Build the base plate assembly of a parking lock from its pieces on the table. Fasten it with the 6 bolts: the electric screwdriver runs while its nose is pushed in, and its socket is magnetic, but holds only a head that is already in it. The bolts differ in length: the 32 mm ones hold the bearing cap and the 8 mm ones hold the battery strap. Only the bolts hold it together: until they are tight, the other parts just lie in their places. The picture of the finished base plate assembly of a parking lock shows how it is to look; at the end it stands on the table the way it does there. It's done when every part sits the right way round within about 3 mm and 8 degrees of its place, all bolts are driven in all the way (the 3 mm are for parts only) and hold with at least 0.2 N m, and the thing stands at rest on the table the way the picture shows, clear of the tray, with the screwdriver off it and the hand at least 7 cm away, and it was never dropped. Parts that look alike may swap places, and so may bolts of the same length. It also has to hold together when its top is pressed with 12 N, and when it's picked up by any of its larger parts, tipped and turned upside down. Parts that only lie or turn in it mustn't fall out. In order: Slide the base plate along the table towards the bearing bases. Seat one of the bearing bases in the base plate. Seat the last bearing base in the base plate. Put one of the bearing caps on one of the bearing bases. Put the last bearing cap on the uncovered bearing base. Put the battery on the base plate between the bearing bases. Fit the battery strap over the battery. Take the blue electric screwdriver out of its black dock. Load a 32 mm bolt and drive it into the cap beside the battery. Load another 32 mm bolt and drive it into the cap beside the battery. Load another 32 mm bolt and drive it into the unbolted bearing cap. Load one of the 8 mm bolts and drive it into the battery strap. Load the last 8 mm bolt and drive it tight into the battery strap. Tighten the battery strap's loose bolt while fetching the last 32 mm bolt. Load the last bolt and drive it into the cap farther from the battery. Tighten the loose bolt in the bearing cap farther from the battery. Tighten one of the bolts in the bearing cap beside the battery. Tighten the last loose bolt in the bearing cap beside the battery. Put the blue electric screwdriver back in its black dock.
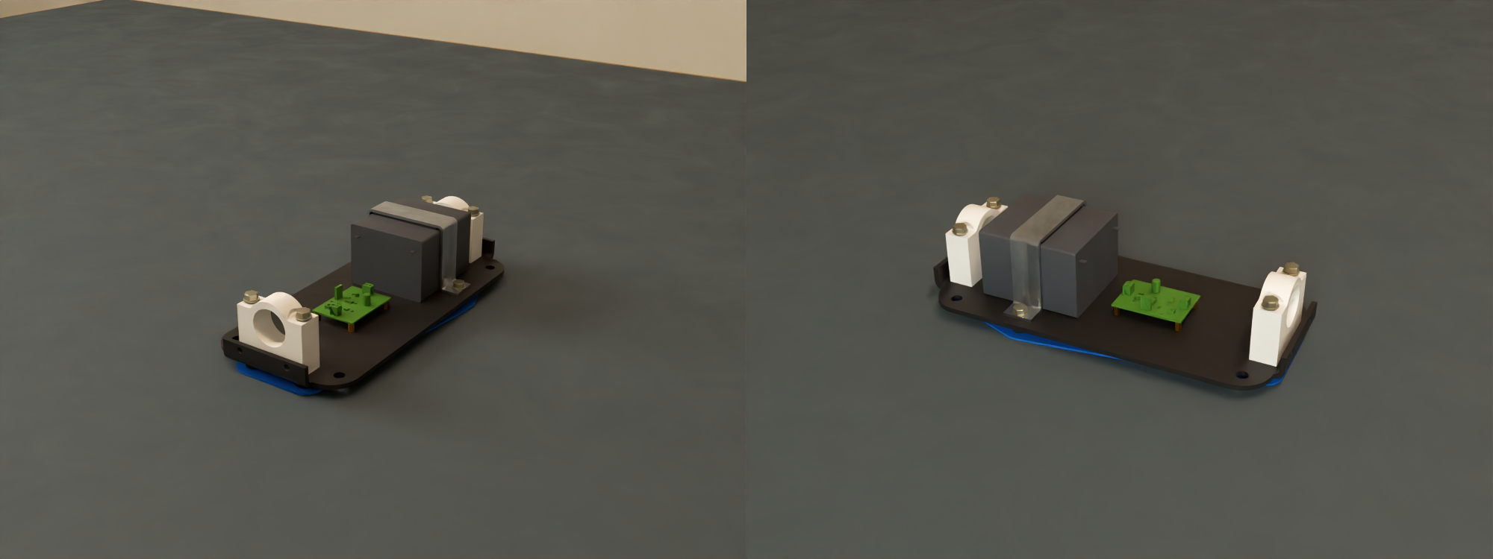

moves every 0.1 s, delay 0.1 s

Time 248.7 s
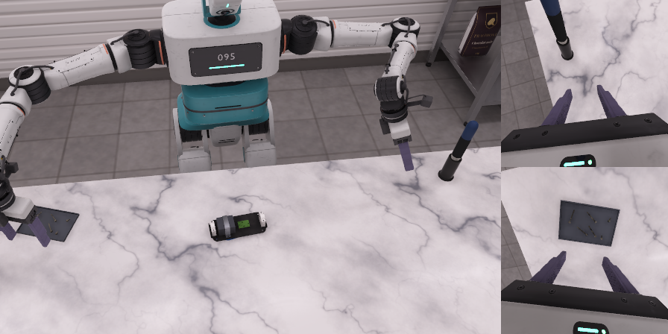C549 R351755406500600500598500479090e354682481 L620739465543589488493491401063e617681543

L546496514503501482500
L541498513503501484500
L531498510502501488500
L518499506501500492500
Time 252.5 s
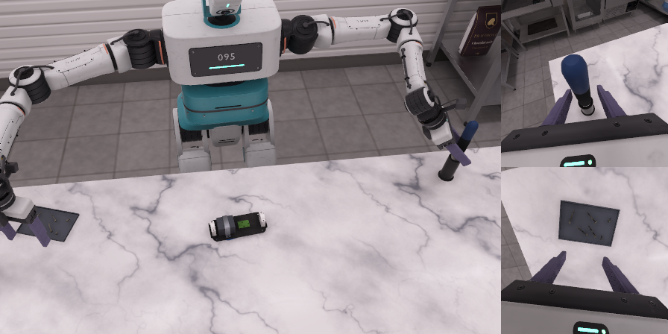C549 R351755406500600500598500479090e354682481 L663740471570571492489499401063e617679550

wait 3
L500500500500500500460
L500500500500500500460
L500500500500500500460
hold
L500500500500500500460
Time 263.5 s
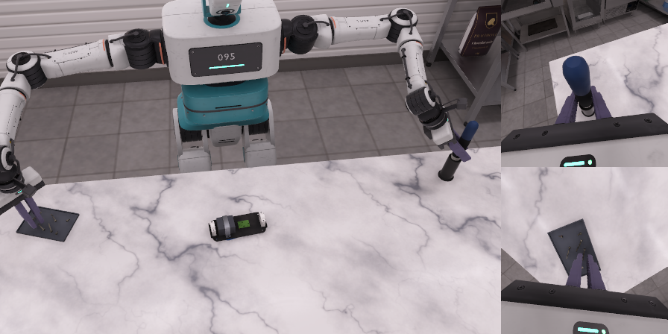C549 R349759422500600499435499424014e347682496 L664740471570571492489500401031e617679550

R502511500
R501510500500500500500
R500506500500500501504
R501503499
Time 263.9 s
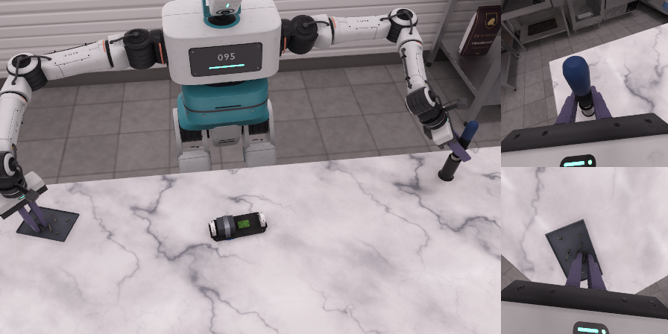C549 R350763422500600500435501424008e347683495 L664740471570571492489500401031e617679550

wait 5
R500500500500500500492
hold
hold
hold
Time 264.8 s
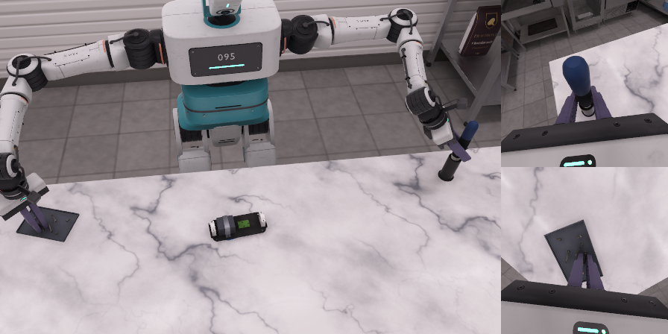C549 R350764422500600500435500424008e347683495 L664740471570571492489500401031e617679550

hold
hold
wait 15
R499496500 L500497499
R500492500 L499492499
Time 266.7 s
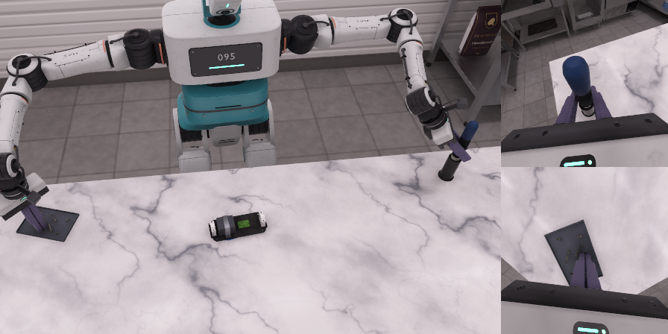C549 R350764422500600500435500424002e347683495 L664740471570571492489500401031e617679550

R503485500500499498500 L500480499
R508480500500498496500 L500469500
R518480500501496492500 L500464501
R530483500502493487500 L499463501
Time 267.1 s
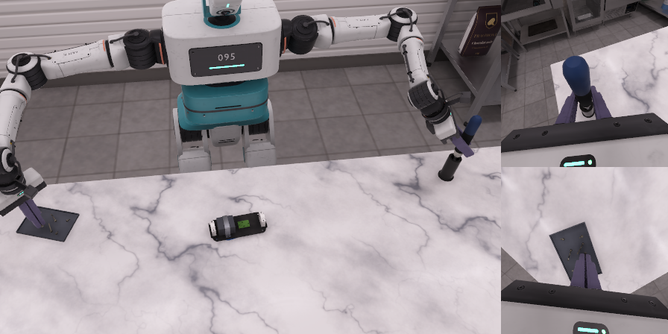C549 R352758422503600500436502423002e347682496 L663732471570571492489499401031e616678551

R541490501502490482500 L496465498501501500500
R549495501500488479500 L490469495502503501500
R552497501499488477500e502499494 L480478490503506503500
R553497501499489476500 L469487485505509505500e502505485
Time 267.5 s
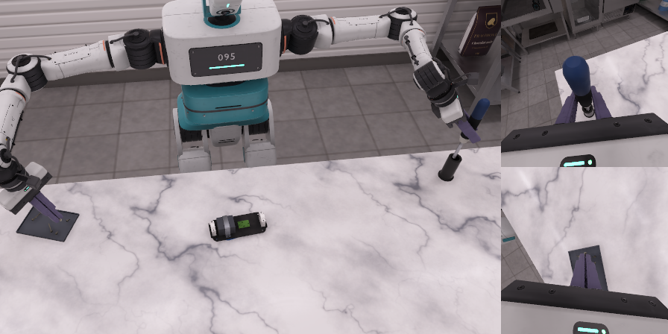C549 R369753422527596504450517415002e347683494 L661717470569572491487501401031e616678550

R553497501498489477500e503503491 L460495481506511506500
R553497501497489477500 L454500479507513507500
R554495500496490476500 L452501479506514508500
R554496501495491476500 L452504479506515508500
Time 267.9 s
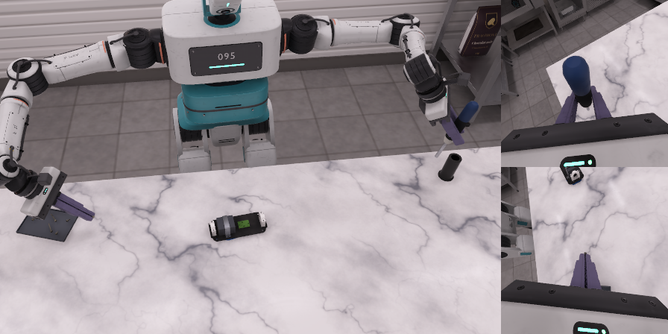C549 R392751422557582509474528408002e349684490 L645714462561578487470507405031e617680542

R554495501494491476500 L451503478505515507500
R553495501493492476500 L449502479504515507500
R553495500493494476500e508512487 L448502479504516507500
R553494500492494476500 L448502480504516506500e496503472
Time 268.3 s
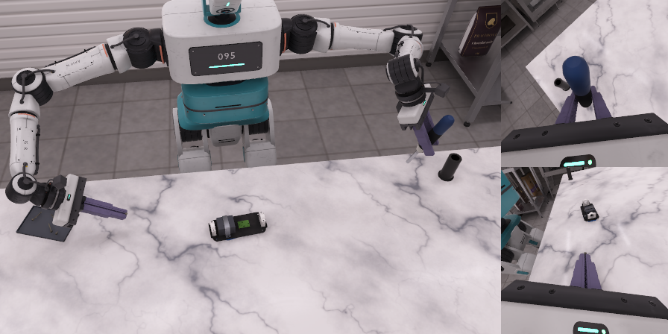C549 R419749423584553513500524403002e353690483 L620716452546587480446510417031e616684528

R554493500492495476500 L447502480503516506500
R553494501492496477500 L446502481502516506500
R548495501492498479500 L446502482502516506500e493500474
R541496500493499481500 L445501483501516506500e492495475
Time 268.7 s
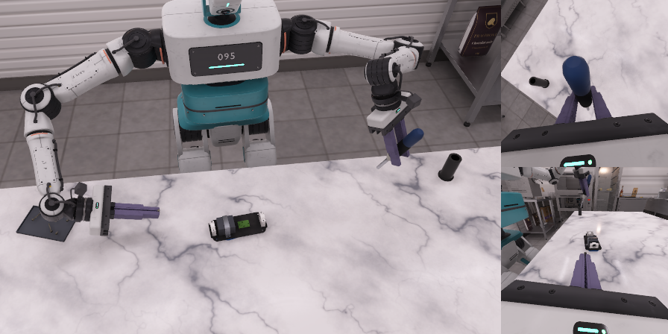C549 R443747423596523515513509401002e359700476 L597717443533591475426508433031e613684515

R529498500495499487500 L444501483500517505500e492491476
R516499501497500493500 L443501483500517505500
R507499501499500497500 L443499484499517505500
L443498485499517505500e485499472
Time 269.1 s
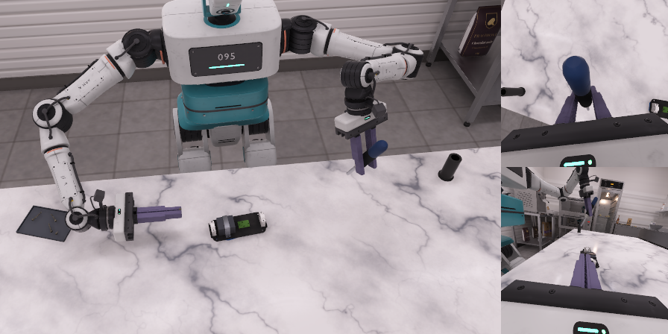C549 R454746423599507515515500401002e363706474 L572718436519593469411502454031e608683503

R500500500500500500500 L442498485498517504500
L442498485497517504500
L442499487497517504500
L441498489497516504500e479501474
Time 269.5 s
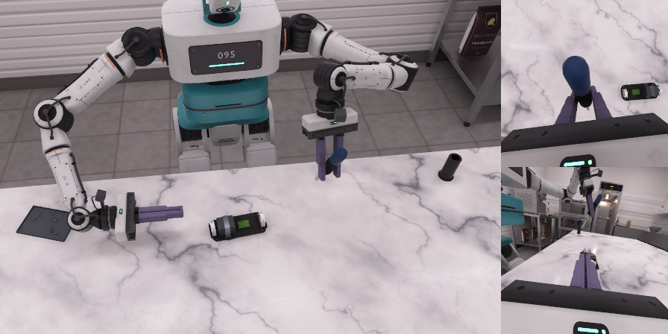C549 R454746423599507515515500401002e364705474 L546718429504593463402496479031e600684490

Re498502500 L441497490496516504500
L442496490495517503500e477501477
Re498501501 L442496490494517503500
L441495491493516503500e474500479
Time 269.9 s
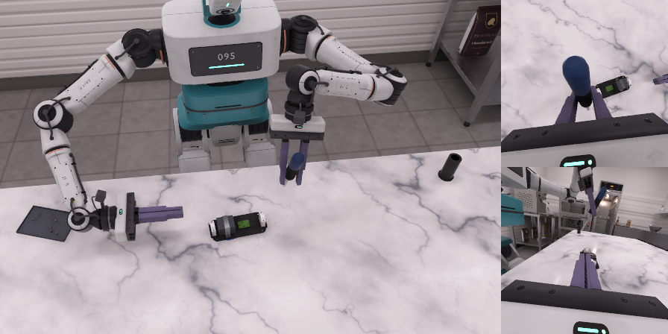C549 R454745423599507515515500401002e364705474 L520716424490590458400491504031e589684479

Re498503501 L441497493493516503500
L441494494493516503500e473498482
L443496495492515502500e471504483
L444494495491515502500
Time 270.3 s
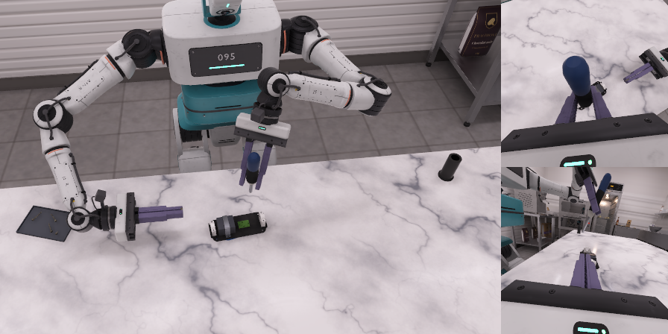C549 R454746423599507515515500401002e363706474 L497716421478586454404489526031e579685472

L445496496491515502500
L446495496491515502500
L446496497490515502500
L448497498490514502500
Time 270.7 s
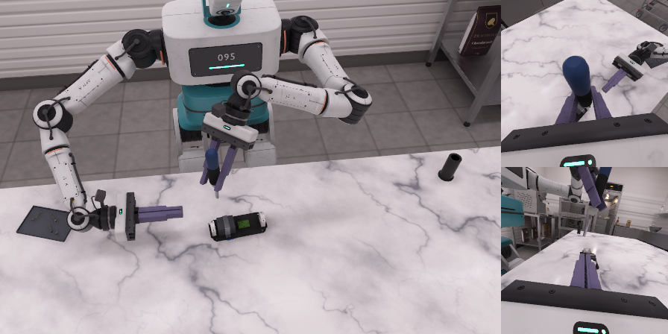C549 R454746423599507515515500401002e363706474 L470714419463578450414493551031e562687465

L456498499491511502500
L466501499492509501500
L479502499495506501500
L490503500
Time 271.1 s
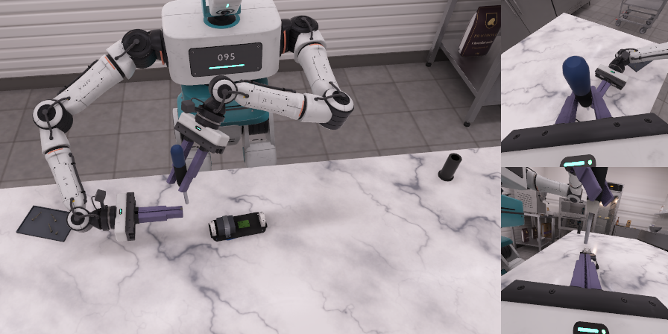C549 R454746423599507515515500401002e363706474 L452714419454571447424499565031e553688463

hold
L500500500499500500500
hold
hold
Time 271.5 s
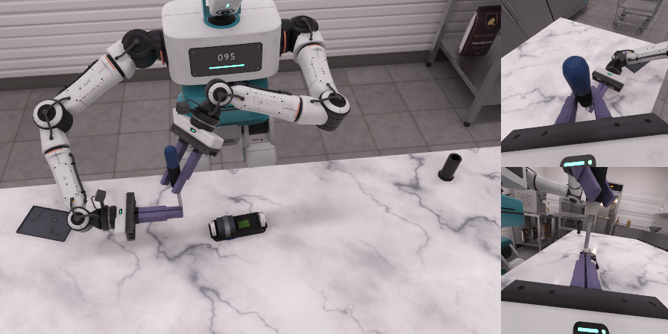C549 R454746423599507515515500401002e363706474 L450715418453570447425500566031e553689463

hold
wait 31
L500502501
L500507501
R500499500 L500508500
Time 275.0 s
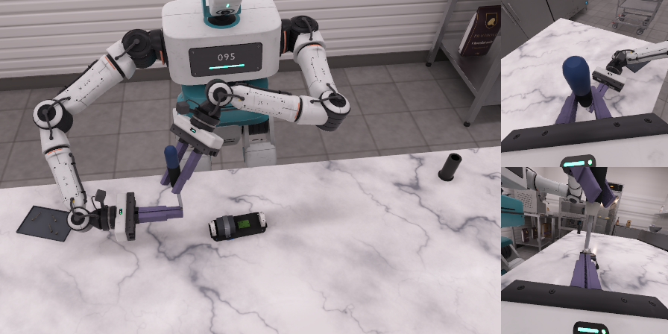C549 R454746423599507515515500401002e363706474 L450715419453570447425500566031e553689463

hold
hold
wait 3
L500500501
L500501500
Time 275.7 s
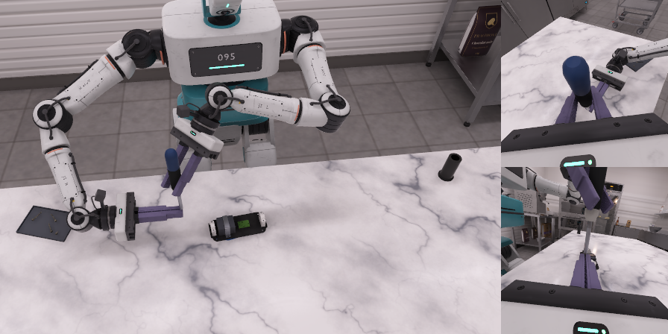C549 R454746423599507515515500401002e363706474 L450717418453570446425500566031e553691463

L500502500
L501502500
L501503501
L500505501
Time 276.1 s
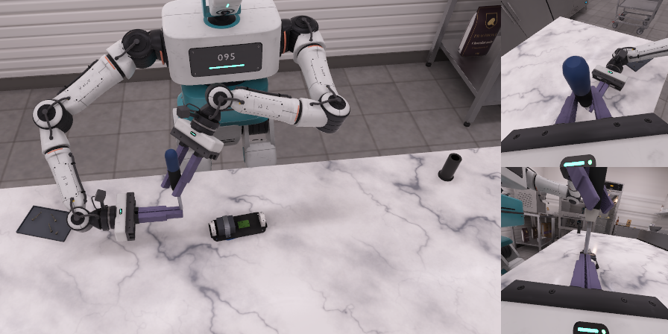C549 R454746423599507515515500401002e363706474 L450718418453570446425500566031e553691463

L500506500
L500506500
hold
L500503500
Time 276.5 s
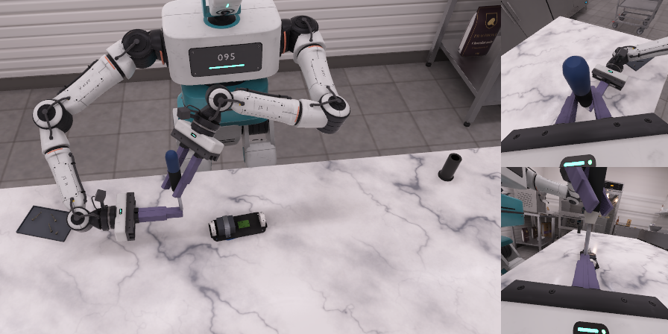C549 R454746423599508515515500401000e363705474 L450719419453570446425500566031e553692463

hold
hold
L500501500
L500498500
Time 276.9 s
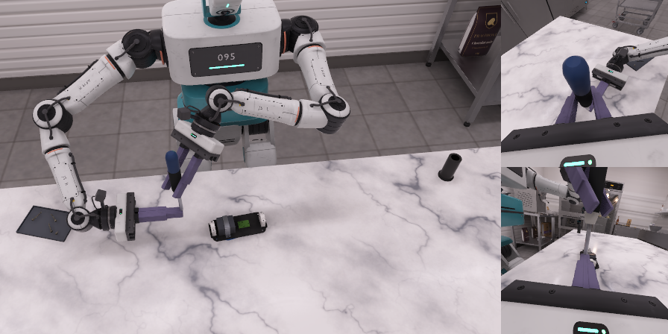C549 R454746423599508515515500401000e363705474 L450719418453570446425500566031e553692463

L500498500
R500499500500500499500
hold
hold
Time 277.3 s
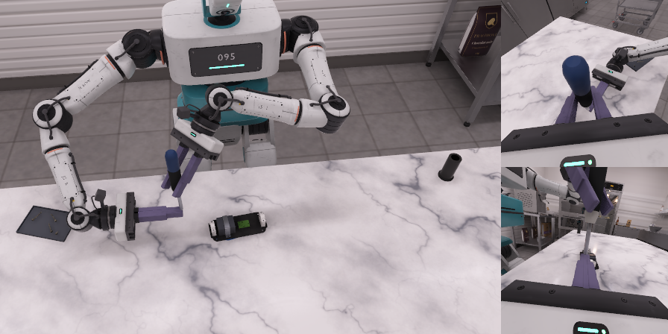C549 R454746423599507515515500401000e363705474 L450718418453570446425500566031e553691463

L500500500
hold
R500500500500500500540
R500500500500500500540
